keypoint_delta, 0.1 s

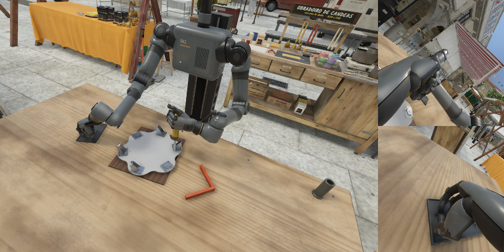R -446 678 677, -10 99 -11, -83 -2 56, 3, tips 17 33 108, 25 60 109, 6 44 75, -13 40 66. L -37 460 673, -65 -13 75, 73 15 67, 0, tips 70 -93 79, 24 -38 71, 6 -37 70, -13 -33 66. Camera 690, 7 63 77, 99 -11 0

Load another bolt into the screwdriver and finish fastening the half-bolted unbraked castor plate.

R500504500496500502504500497t500500500i500499500m500500500r500500499 L500506499501497500501498501t497499500i500499495m500498494r500498494
